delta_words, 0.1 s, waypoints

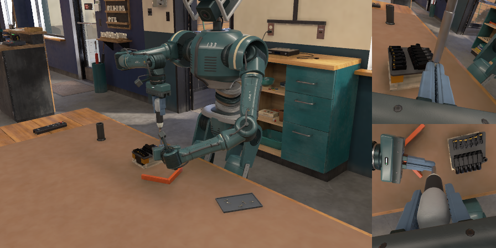R -123 450 1466, 1 100 0, -65 1 76, 34. L -120 609 1455, -26 16 95, 96 0 26, 2. Base. Camera 722, -1 33 94, 100 3 0

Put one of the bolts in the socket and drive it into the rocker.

R down 3 away 1 tipaway 0 close 34 L up 1 near 1 tipaway 0 close 1 B499500500
